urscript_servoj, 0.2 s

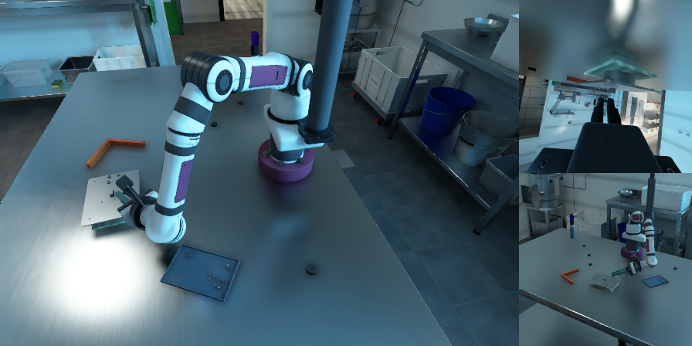R joints -43 65 88 -100 91 -58, 451 108 71, 52 -78 -34, 82 57 -5, 6. Camera 218 646 588, -15 -72 -68, -98 20 0
servoj([-0.7438, 1.1394, 1.5313, -1.7439, 1.5880, -1.0119])
rq_move(235)

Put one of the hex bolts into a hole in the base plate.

servoj([-0.7234, 1.2100, 1.4929, -1.8480, 1.6612, -0.9685])
rq_move(255)
